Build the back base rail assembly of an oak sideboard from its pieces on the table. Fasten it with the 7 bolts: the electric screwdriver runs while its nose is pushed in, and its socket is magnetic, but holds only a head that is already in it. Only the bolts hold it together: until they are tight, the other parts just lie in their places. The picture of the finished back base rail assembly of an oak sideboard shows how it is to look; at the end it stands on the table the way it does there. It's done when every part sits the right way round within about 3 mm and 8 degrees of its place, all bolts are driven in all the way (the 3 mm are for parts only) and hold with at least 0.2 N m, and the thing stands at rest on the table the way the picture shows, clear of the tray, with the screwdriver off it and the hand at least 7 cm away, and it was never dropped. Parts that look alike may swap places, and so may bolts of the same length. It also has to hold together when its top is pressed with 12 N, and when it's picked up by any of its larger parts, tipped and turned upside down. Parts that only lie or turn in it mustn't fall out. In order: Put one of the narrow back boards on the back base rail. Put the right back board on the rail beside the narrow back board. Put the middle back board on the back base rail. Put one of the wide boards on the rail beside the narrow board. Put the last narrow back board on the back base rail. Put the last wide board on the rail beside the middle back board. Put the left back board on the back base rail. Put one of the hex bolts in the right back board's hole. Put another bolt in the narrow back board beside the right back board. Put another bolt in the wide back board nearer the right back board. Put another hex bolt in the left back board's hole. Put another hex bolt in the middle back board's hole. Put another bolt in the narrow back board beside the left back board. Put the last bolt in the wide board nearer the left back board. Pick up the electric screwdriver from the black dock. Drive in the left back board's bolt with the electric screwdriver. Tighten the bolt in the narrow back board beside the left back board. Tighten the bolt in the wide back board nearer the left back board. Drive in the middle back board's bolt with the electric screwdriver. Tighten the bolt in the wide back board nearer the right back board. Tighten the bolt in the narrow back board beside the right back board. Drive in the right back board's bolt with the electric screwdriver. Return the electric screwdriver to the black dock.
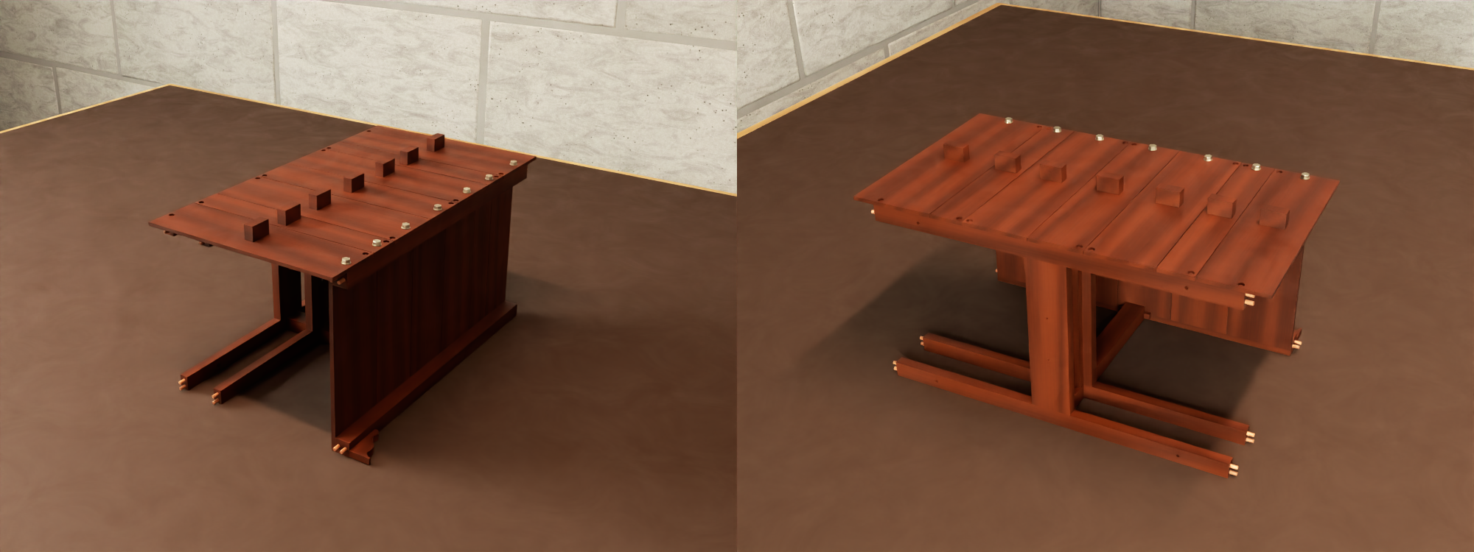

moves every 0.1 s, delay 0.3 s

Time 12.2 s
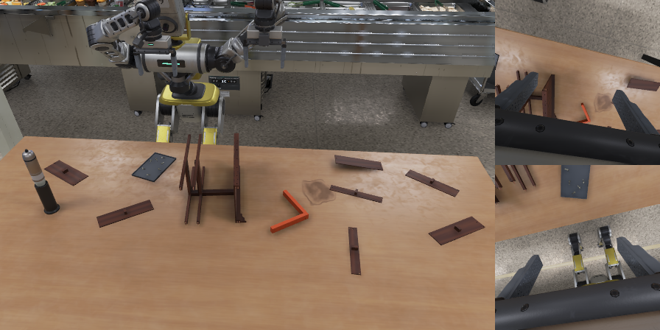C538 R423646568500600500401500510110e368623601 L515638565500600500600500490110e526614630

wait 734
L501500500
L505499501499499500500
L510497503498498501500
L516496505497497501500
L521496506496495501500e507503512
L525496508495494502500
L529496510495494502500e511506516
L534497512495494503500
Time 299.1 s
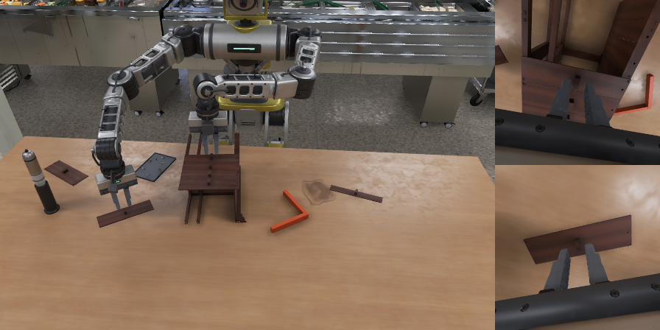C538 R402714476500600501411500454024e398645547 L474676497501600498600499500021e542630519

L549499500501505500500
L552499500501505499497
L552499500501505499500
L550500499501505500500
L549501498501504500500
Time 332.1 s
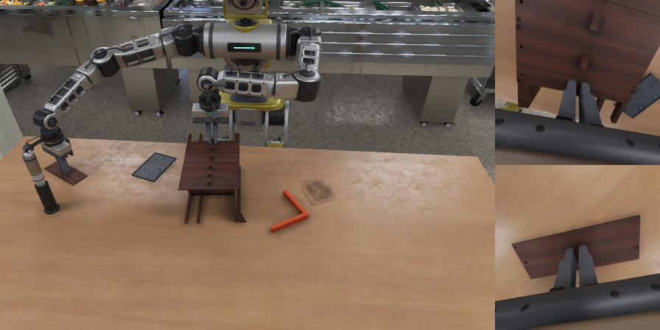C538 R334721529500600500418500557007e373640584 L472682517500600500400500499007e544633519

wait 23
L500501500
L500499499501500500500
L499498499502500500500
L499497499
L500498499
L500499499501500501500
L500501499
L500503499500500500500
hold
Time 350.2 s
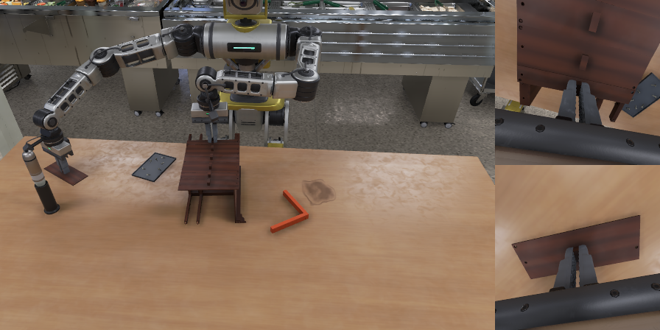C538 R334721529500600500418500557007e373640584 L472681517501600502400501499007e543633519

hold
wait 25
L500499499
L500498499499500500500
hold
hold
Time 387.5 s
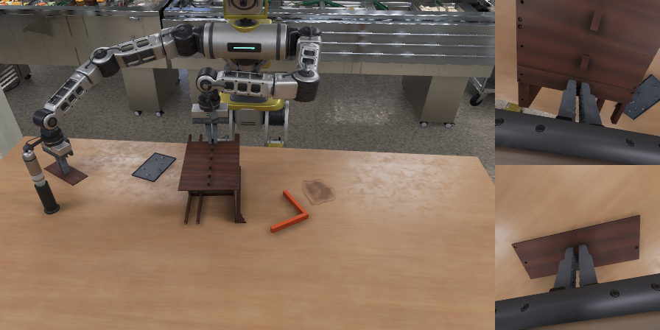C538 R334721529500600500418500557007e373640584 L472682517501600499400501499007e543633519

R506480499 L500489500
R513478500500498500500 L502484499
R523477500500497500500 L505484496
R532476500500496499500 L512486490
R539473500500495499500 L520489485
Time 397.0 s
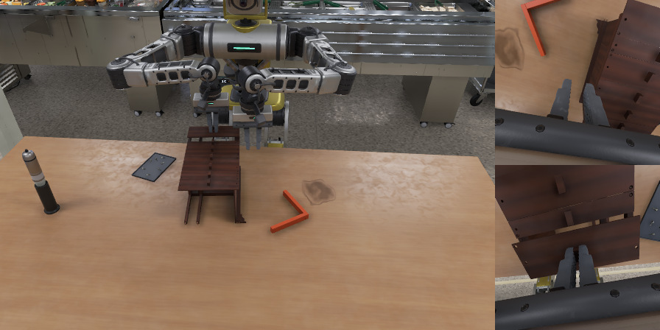C538 R472679529500600500400500499007e402633542 L505670491501600499400501499020e569628519

R500505499
R500505500
R500505500
R500504500
R500503500
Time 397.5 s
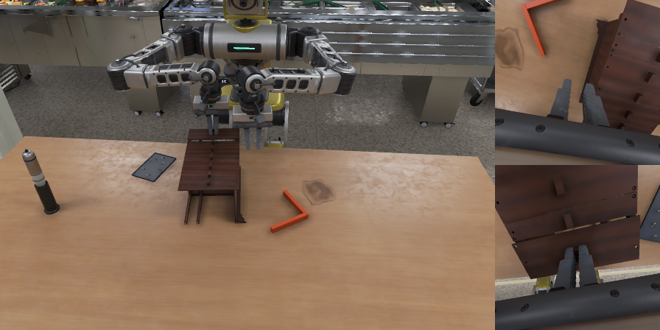C538 R472682529500600500400500499007e401634542 L505670491501600499400501499020e569628519

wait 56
R500501500500500500514
hold
hold
hold
R500501500
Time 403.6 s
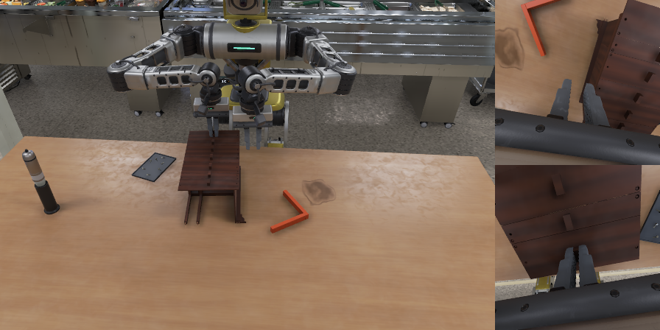C538 R472683528500600500400500499007e401635542 L505670491501600499400501499020e569628519

hold
R500499500e499496500
R500492500 Le500496500
R498484500500500500491
R494483501500497500500
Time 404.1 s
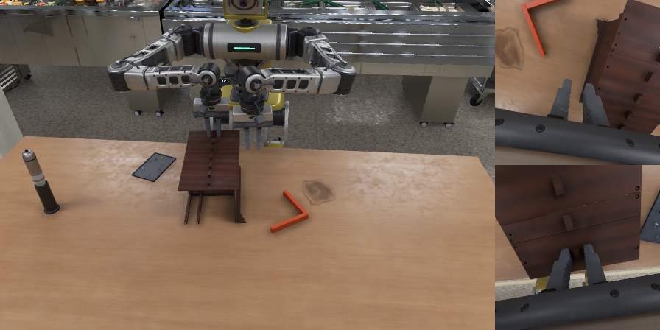C538 R472683529500600500400500499021e401634542 L505670491501600499400501499020e569628519

R487486502500494500493
R477489501500489500500
R468492502500484500500
R459496502500479500500
R454500502500476500500
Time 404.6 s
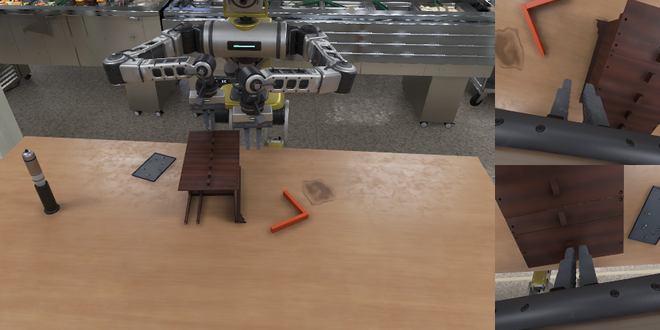C538 R466675529500600500401500490007e396629546 L505670491501600499400501499020e570627519

R454506502500475501500
R456513502500475501500
R459521502501475501500
R462527501500475500500
R466533501500474500500
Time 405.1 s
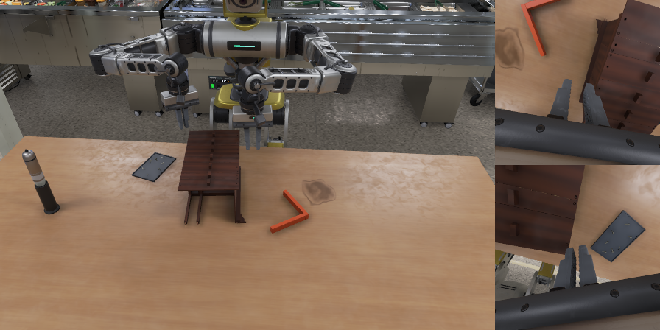C538 R442677530500600500414500449007e380630566 L505670491501600499400501499020e570627519

R468537501500474501500
R468538502500475501500
R468538504499475500500
R469536504499476500500
R471534503500478500500
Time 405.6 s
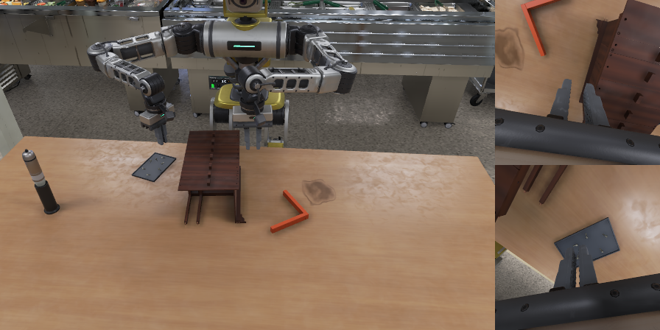C538 R423695531500600501447501415007e373634582 L505670491501600499400501499020e570627519

R477530501500482500500
R484525500500486501500
R491518501500492501500
R497513500499497500500
R499508500
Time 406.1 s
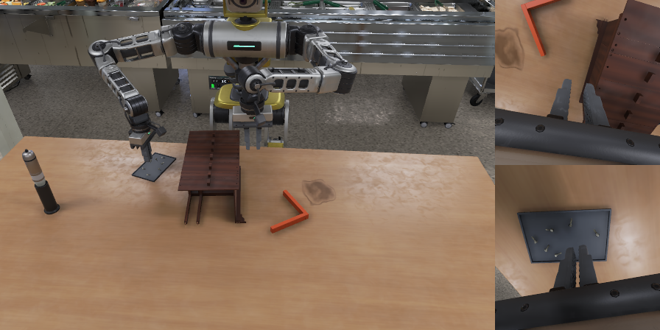C538 R410713532500600501482501402007e372636589 L505670491501600499400501499020e570627519

R500505500
hold
hold
hold
hold
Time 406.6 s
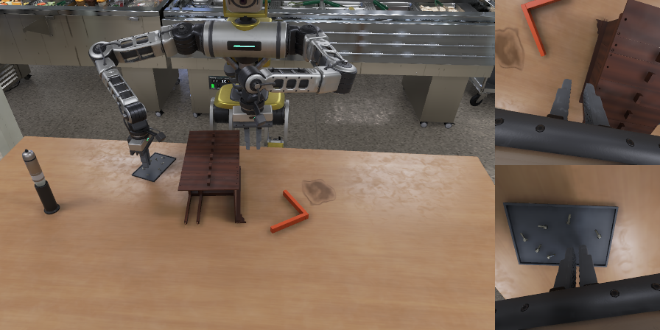C538 R409717532500600500485500401007e372637589 L505670491501600499400501499020e570627519

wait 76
R500501500
R499503499
R498505498
R498507498
R499508499
R499507500
R500505500
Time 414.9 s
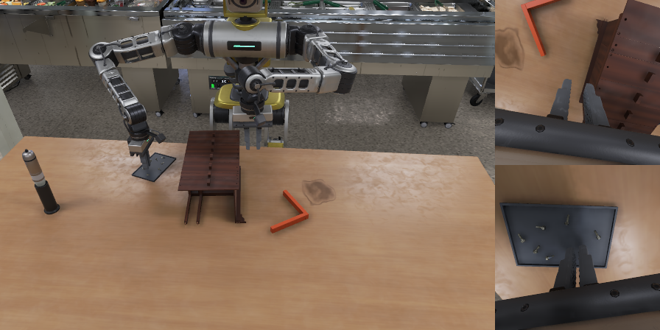C538 R408719531500600500485500401007e372638588 L505670491501600499400501499020e570627519

hold
R500501500
R500501500500500500493
hold
hold
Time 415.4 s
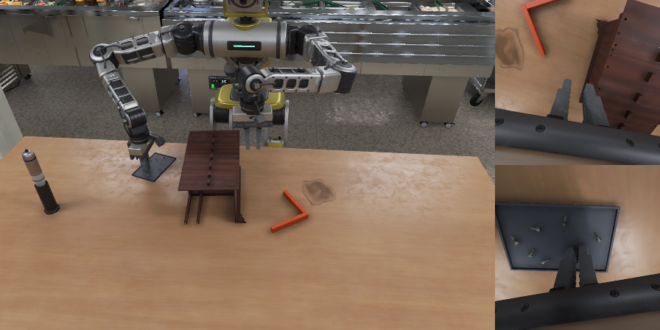C538 R408721531500600500485500401007e372638587 L505670491501600499400501499020e570627519

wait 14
R500500500 L499500500500499500494
R500494500 L496499502500497500500
R500488500501501500500 L492497505500492501492
R500486496501504498500 L486494509500485502500
R501487491502509496500 L479492513499478503500
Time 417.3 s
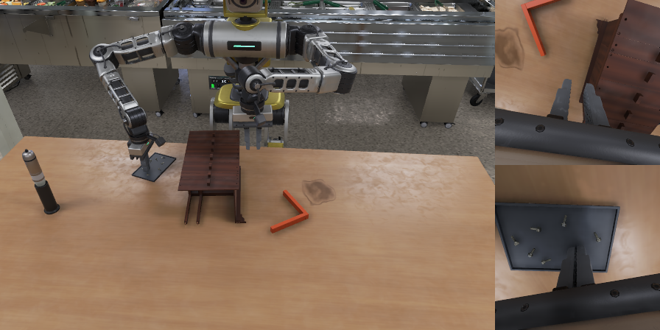C538 R408721531500600500485500401002e372638588 L504670491501600499400501498014e569627519

R503489482505516493500 L472492518499471503500
R505490474507522490500 L467492521500467504500
R507491468510527489500 L466494521501465505500
R508492464512530488500 L466497522501465505500
R509492462513531488500 L467499522501465505500e478498500
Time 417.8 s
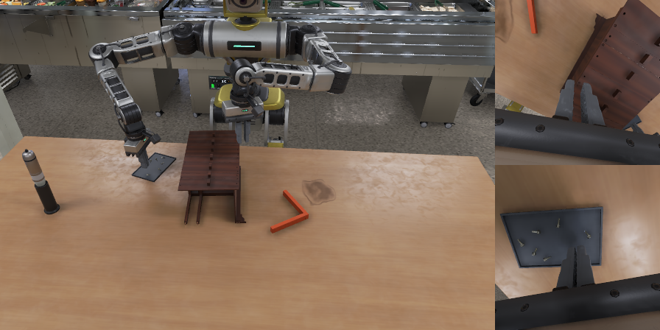C538 R409714525508600505467507406002e374638583 L493666498497600498409496460012e562627518

R508492461515530489500 L466500522502465505500
R509492462517530490500 L466500522502465505500
R509493465519529491500 L466501522503465505500
R510491470520528492500 L466499521503465506500
R512492476522527492500e532508465 L467500521503465506500e475500504
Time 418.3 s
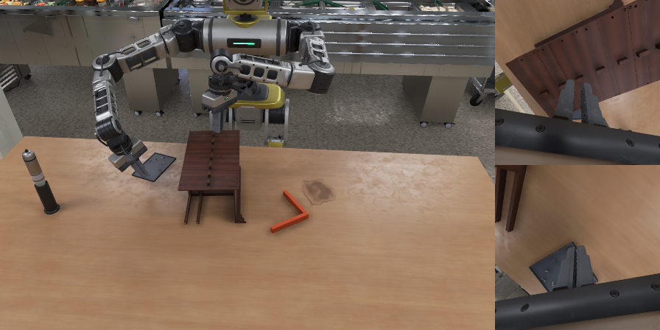C538 R414709506536592518428540443002e385643563 L475665510490599495453491412012e549627518

R515493488523526493500 L468502520504466506500
R517494500525524494500 L470505518504469506500
R520495514526523494500 L475511515503476505500
R523497524528522494500 L482521511503483503500
R524497530530520494500 L489531505502490502500
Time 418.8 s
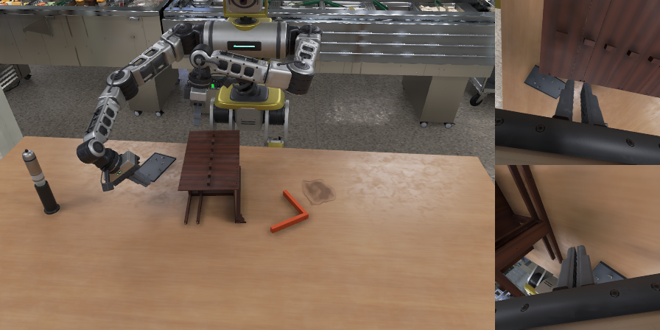C538 R421705494561575528421562506002e399647547 L456666521483598492517495402012e534628521

R526497532531518494500 L495537502500495501500
R527496533532517495500e484509522 L498537500
R526496534533515496500 L498531500
R524497533533513496500 L499523500
R491501488488495501500 L500502500500500500500
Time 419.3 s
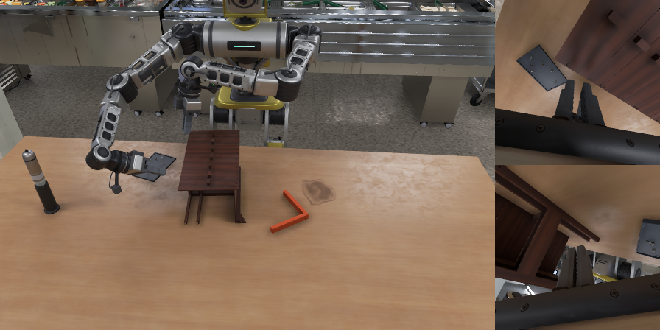C538 R434703508579550536441548565002e392653558 L449681525481598491539499408012e531637523

hold
R492500488 L500501499
hold
hold
hold
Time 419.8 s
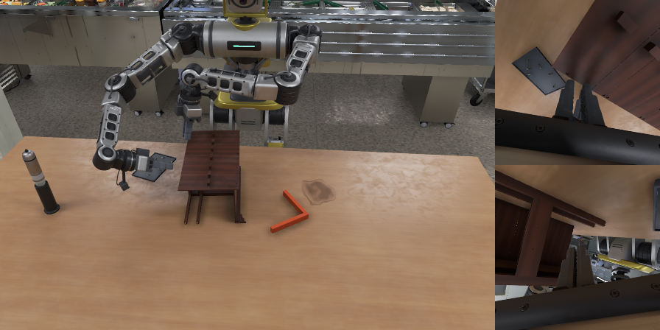C538 R437702510581545537444542571002e391654558 L449683525481598491539499408012e531638523

hold
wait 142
R500499500501500501500 L500499500
R500497500501500502500 L500493500
R499493501501500503500 L500486500
R497486501503501506500 L499483500499499502500
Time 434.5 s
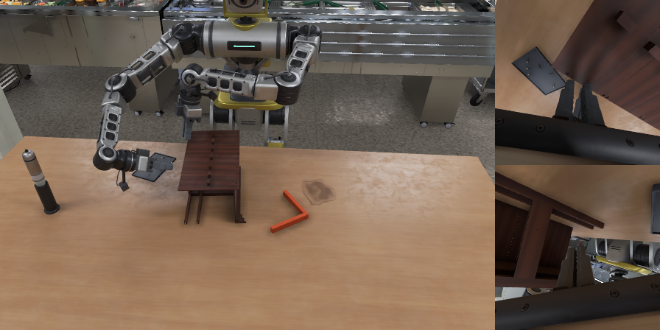C538 R436702510581546536444543571002e391654558 L449683525481598491539499408012e531637523

R496479501505501509500e492482501 L497483499497498504500
R495474501506501512500 L495484496495496507500
R495471500506501514500 L493484495494495509500
R493470501506501514500 L491485494493494512500
R493469502506501514500 L490485494492493514500
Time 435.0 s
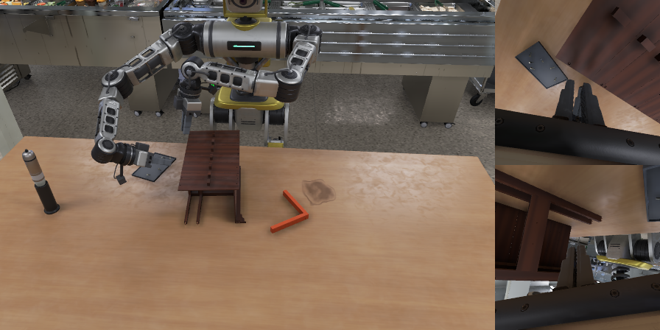C538 R435695511576553539440531574002e388647559 L448675524477597487542498409012e531634522

R494470502505502514500 L490485495492492515500
R495472503505502512500 L489484495492493515500
R498476504504501509500 L489485494492493514500
R500481504502501506500 L490487493493494513500
R503486505501500503500 L490492493494495511500
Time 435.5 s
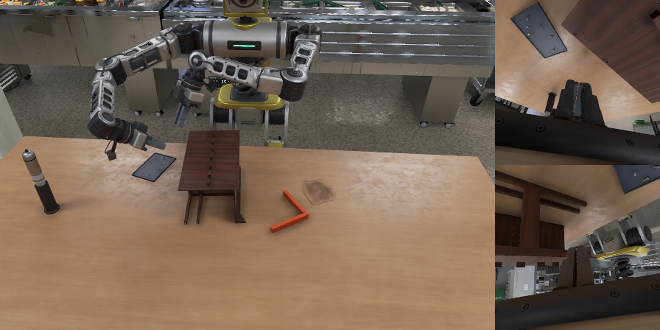C538 R432679511560567543437507578002e385636559 L443667521458585470554497416012e535634521

R504491504501500501500 L490497493496496508500
R504494503 L491502494497498505500
R503496502 L493506494
L495506496500500501500
L497504497
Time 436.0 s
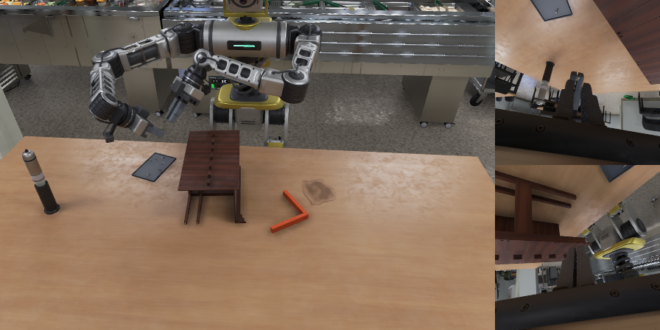C538 R433670514555571544438499579002e384633559 L437662518445572457562499421012e535636521

hold
hold
hold
hold
hold
